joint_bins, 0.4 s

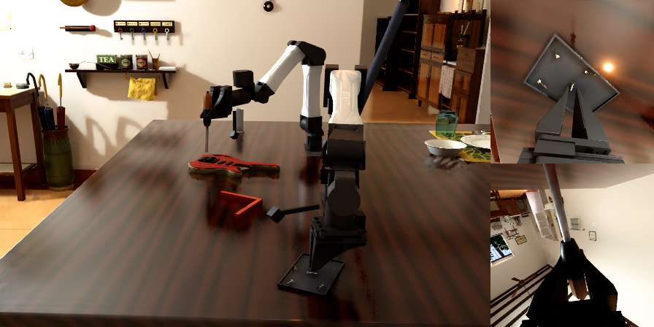R joints 25 1 135 -43 69 -3, 460 -49 937, 69 72 -5, -72 69 -2, 27. L joints -83 30 88 61 89 102, 157 701 785, 3 1 -100, 9 -100 -1, 14. Camera 263 1599 1262, 4 -96 -28, -100 -4 1

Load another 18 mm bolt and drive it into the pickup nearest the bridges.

128 128 128 128 128 128 58 128 130 134 121 128 128 48
